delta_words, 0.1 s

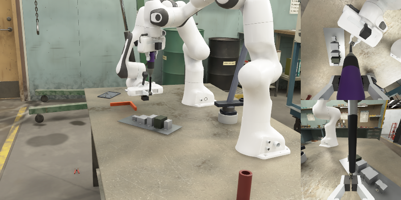R 3 459 1739, 40 0 -92, -92 0 -40, 3. L 9 260 1724, -1 100 1, 58 0 82, 37. Camera 1346, 0 27 96, 100 -1 0

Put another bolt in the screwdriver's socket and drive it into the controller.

R right 0 tipaway 0 open 3 L right 2 up 10 away 2 tipaway 0 close 37
